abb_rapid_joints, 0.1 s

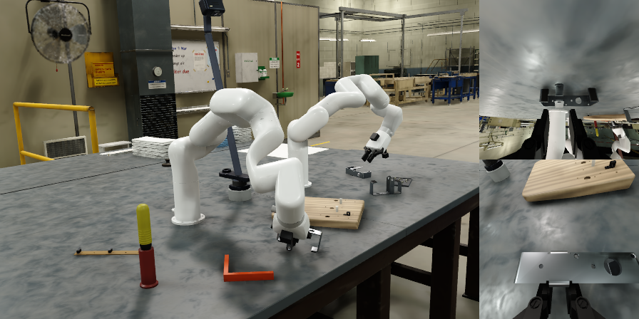R joints 17 54 -40 84 51 101 -149, 546 -311 48, -46 56 -69, 86 46 -20, 18. L joints -41 54 -47 82 25 105 -18, 184 755 84, -21 -67 -71, 96 -26 -4, 29. Camera 1361 -1286 538, -71 68 -19, 69 72 -4
T_ROB_R: MoveAbsJ [16.6,53.6,-39.9,83.8,51.0,101.4,-149.0], vmax, fine, tool0;
T_ROB_R: g_MoveTo 18.0;
T_ROB_L: MoveAbsJ [-41.0,53.6,-47.5,81.7,25.0,104.9,-18.1], vmax, fine, tool0;
T_ROB_L: g_MoveTo 28.5;

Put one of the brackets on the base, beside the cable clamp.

T_ROB_R: MoveAbsJ [16.8,52.5,-40.1,83.9,50.4,102.0,-148.5], vmax, fine, tool0;
T_ROB_R: g_MoveTo 0.0;
